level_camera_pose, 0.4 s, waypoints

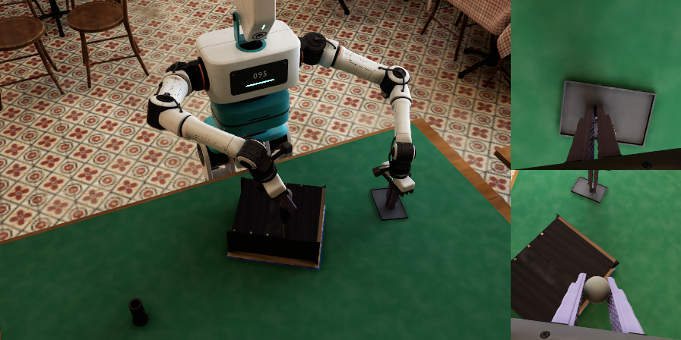R 78 1118 972, 39 91 16, 37 0 -93, 33. L 461 1385 1186, 0 100 0, -40 0 92, 6. Base. Camera 2160, -1 71 70, 100 2 0
R519780493539591516537500407033 L615846547500600500460500592006 B500500500

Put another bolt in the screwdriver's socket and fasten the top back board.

R519781493538591515537500407001 L615847547500600500460500592021
